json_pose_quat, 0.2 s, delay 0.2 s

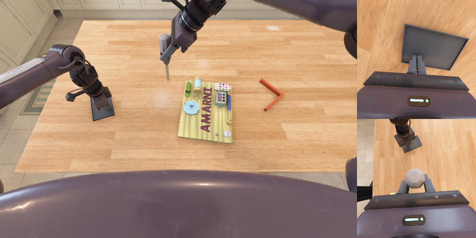R 566 48 271, 0 60 -80, 100 0 0, 34. L 510 324 15, 0 0 -100, 90 44 0, 2. Base. Head 0 62. Camera 121 1 643, 47 0 -89, 0 -100 0
{"right": {"position": [0.566, 0.048, 0.271], "rotation": [0.225, -0.670, -0.671, -0.226], "gripper": 0.034}, "left": {"position": [0.510, 0.324, 0.015], "rotation": [0.000, 0.528, 0.849, -0.001], "gripper": 0.002}, "base": [0.000, 0.000, 0.000], "head": [-0.001, 1.082]}

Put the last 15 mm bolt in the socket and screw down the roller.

{"right": {"position": [0.567, 0.048, 0.271], "rotation": [0.225, -0.670, -0.670, -0.226], "gripper": 0.000}, "left": {"position": [0.510, 0.325, 0.021], "rotation": [-0.001, 0.528, 0.849, 0.000], "gripper": 0.000}, "base": [0.000, 0.000, -0.001], "head": [0.000, 1.080]}
